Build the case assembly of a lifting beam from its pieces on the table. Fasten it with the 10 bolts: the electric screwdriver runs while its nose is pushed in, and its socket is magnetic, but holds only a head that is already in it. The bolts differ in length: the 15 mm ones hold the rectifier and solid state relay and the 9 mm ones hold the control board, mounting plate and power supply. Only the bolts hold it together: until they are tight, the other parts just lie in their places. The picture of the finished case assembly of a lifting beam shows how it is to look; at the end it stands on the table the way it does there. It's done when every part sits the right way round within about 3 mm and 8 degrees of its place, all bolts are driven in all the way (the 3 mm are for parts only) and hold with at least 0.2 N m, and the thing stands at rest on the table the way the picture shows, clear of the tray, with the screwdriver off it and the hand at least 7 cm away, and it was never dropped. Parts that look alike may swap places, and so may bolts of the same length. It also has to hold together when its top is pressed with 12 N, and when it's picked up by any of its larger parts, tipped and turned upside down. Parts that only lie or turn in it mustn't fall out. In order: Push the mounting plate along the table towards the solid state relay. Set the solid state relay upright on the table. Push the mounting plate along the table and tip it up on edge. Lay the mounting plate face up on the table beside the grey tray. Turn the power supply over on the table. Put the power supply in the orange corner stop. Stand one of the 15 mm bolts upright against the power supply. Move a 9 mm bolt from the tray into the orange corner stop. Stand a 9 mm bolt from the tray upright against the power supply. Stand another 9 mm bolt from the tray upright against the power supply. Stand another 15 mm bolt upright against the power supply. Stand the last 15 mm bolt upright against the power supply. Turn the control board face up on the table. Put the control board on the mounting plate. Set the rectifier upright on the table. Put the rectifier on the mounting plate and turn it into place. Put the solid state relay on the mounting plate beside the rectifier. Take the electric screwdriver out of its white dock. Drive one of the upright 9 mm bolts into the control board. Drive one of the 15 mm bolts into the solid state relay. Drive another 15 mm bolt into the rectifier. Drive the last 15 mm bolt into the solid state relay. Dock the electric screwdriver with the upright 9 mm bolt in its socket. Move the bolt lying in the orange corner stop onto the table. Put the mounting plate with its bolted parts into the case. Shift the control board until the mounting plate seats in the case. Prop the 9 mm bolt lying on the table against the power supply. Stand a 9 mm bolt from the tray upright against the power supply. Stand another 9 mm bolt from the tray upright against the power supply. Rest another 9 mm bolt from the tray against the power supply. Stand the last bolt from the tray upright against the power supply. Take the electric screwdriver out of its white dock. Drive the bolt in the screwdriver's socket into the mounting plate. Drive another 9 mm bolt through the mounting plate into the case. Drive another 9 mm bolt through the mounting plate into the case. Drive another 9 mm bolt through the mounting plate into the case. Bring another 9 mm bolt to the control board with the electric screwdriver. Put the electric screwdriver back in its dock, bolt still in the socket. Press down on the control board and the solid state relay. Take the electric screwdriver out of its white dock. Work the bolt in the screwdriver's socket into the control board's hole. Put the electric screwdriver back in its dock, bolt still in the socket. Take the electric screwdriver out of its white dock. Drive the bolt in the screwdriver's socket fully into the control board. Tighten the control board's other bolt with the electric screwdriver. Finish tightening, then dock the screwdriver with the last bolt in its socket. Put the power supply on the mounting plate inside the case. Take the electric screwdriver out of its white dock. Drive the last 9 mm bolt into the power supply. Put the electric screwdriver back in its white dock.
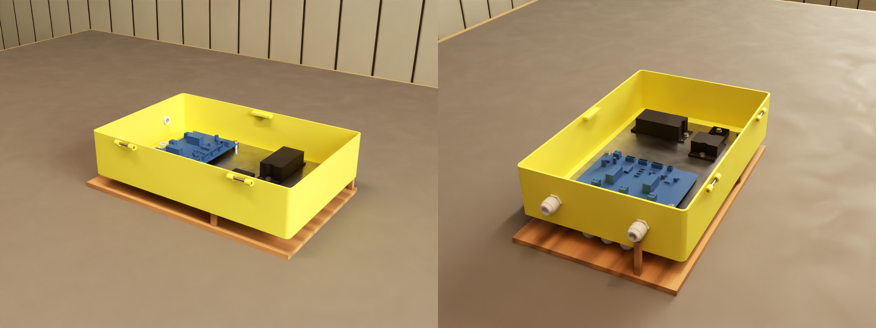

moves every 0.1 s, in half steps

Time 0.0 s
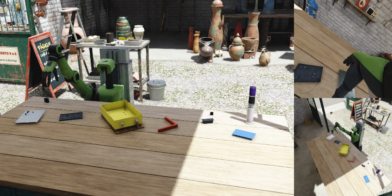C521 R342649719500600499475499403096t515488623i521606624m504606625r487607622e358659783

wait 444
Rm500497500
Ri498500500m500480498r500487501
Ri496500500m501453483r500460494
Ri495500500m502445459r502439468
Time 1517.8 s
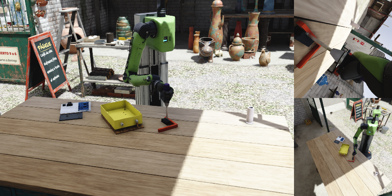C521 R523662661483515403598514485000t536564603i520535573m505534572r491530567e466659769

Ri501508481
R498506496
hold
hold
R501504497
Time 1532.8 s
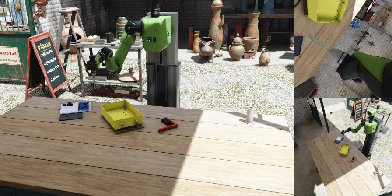C521 R394627721409514462540514409000t536564603i520535572m506534572r491530567e433655819

hold
hold
R500498500
hold
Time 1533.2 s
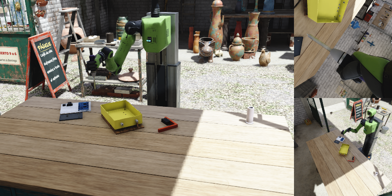C521 R394626721409514462540514409000t536564603i520535572m506534572r491530567e433655819

hold
R502500499
R486502493504502498500
R465506486504506500500
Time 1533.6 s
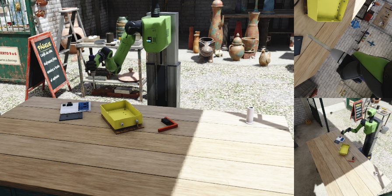C521 R393626721408514463539515409000t536564603i520535572m506534572r491530567e432655818

R444516480506508499500
R432524481506510499500
R425536487508510498500
R423546492508508498500
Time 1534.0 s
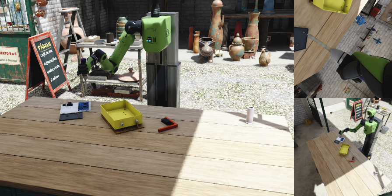C521 R380630717406515469533518408000t536564603i520535572m506534572r491530567e427651815

R428558498506506499500
R439566502506504499500
R457572507506500499500
R474570506
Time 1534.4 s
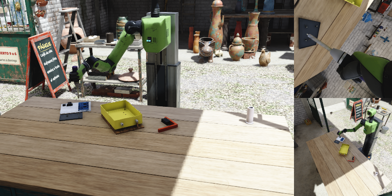C521 R365644717405515474529523407000t536564603i520535572m506534572r491530567e424649818

R489562505502496499500
R496552502501496497500r499512482
R501540502501496497500
R504530500
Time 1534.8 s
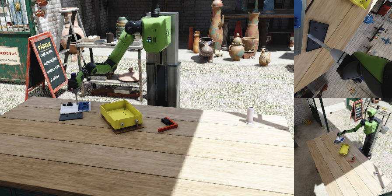C521 R362655718405515472531524408000t536564603i520535572m506534572r491530567e425650820

R507522501
R507518501502498499500
hold
hold
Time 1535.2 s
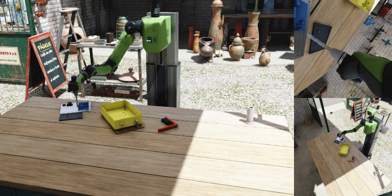C521 R362659718406515471532525409000t536564603i520535572m506534572r491530567e426651820

hold
hold
hold
hold
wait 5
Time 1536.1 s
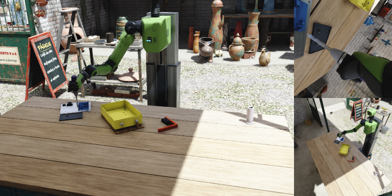C521 R362658718406515471532524409000t536564603i520535572m506534572r491530567e426651820

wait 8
Rm499510482
Ri502508482
hold
hold
hold
hold
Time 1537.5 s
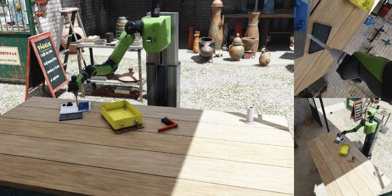C521 R362658718406515471532524409000t536564603i520535572m505534572r491530567e426651820

hold
hold
Rm500510482
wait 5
Ri501508482
hold
hold
hold
Rr500512482
hold
hold
hold
Rr499512482
hold
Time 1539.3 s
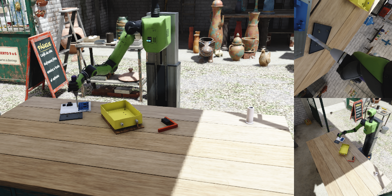C521 R362658718406515471532524409000t536564603i519535572m505534572r492530567e426651820

hold
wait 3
R509504500m500510481
R513506500499498498500i502508482
R513508500
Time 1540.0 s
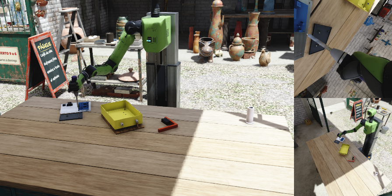C521 R363659718406516470533524409000t536564603i520535572m505534572r491530567e427651820

R509508500r498512482
R504510500502498499500
R504510500
R505510502
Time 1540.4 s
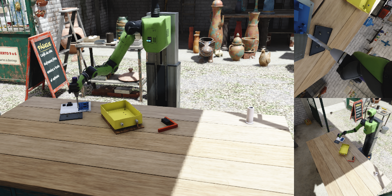C521 R363661717406515469533524409000t536564603i520535572m505534572r491530567e427652820

R505508502
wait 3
Rm500510482
Ri501508482
hold
hold
Rr499512483
hold
hold
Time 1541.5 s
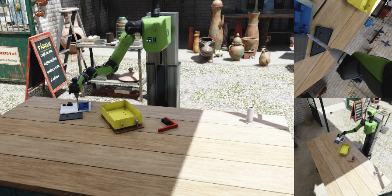C521 R363662718406515469534525409000t536564602i519535572m506534572r491530567e428652820

hold
hold
hold
R505500502
hold
hold
R505500502
hold
hold
Ri502508482
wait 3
Rr499512482
hold
hold
R505502502
hold
R505504502
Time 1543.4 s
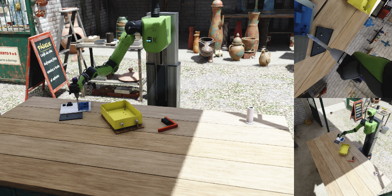C521 R363662718406515469534525409000t536564603i520535572m506534572r491530567e428652821

R504502500
R504504500
hold
R505502502i501508482
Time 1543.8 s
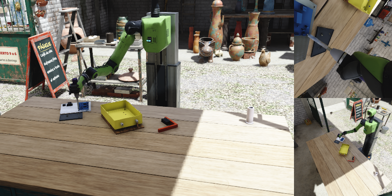C521 R363663718406515469534525409000t536564603i520535572m506534572r491530567e428652821

R505502502
R505502502
R505502502
R505502502
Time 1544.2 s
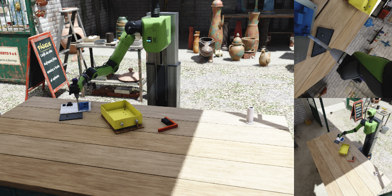C521 R363663718406516469534525409000t536564602i519535572m506534572r491530567e428652821

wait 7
Rt497510494
hold
hold
Ri502508482
hold
hold
R504502500
R503504501
R502504499
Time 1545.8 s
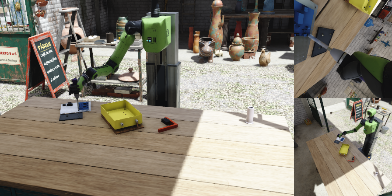C521 R363664718406515469534525409000t536564603i520535572m506534572r491530567e428652821

R501506502
R500506500
R496508502
Rt498510494
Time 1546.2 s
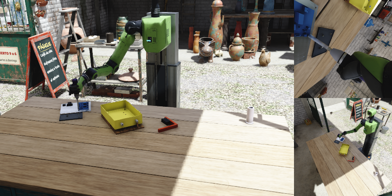C521 R363664718406516469534525409000t536564603i520535572m505534572r491530567e428652820

hold
R496506502
R498506501
hold
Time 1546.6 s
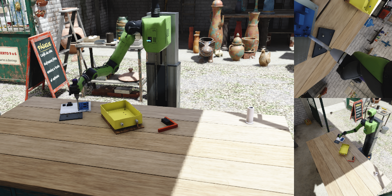C521 R363664718406516469534525409000t536564603i520535572m505534572r491530567e428652821

hold
R496506500
hold
R496506500
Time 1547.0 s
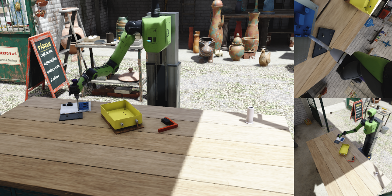C521 R363664718406516469534525409000t536564603i520535572m505534572r491530567e428652820

hold
R496506500
hold
R496506502
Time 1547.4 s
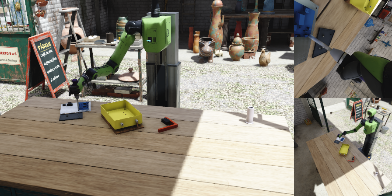C521 R363665718406516469534525409000t536564603i520535572m505534572r491530567e428652820

hold
hold
R496506500
hold
